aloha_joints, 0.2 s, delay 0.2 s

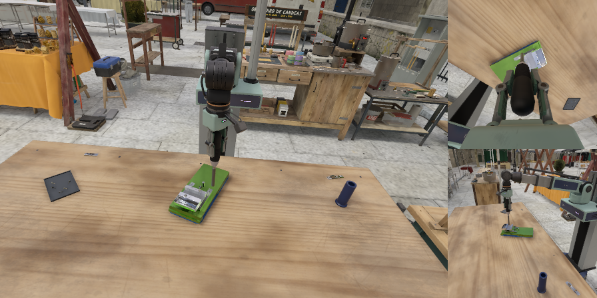R joints 0 100 95 95 1 -99 -45, 694 -3 283, 1 1 -100, 70 -72 0, 32. Torso joints 670. Base. Camera 1270 -1 686, -82 3 -57, -1 100 8
[0.007, 1.742, 0.095, 0.095, 0.011, -1.729, -0.777, 0.33, 0.670, 0.000, 0.000, 0.000]

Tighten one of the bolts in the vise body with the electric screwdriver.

[0.131, 1.697, 0.100, 0.100, 0.013, -1.677, -0.901, 0.00, 0.670, 0.000, 0.000, 0.000]
